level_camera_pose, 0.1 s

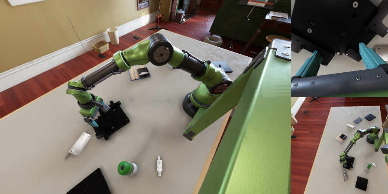R -245 501 244, -1 100 0, -17 0 -99, 94. Camera 537, 0 81 59, 100 0 0
R439625311499600500483500401094

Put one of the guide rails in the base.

R439627311
